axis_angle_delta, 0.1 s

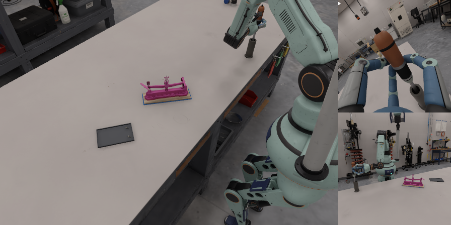R 378 -481 222, -1 -100 -2, -50 2 -86, 20, tips 0 -16 141, 23 16 144, -11 0 138. Base. Camera -14 779 836, 42 -55 -73, -80 -60 -1

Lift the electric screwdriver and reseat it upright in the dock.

position: 0.1 -0.2 0.1; rotation: 0.95 0.32 0.00 1.6; gripper: 0.5; thumb: 0.1 0.5 -0.2; index: -3.3 -2.3 -2.7; middle: 1.6 1.4 -0.4
base: 0.0 0.0 0.0
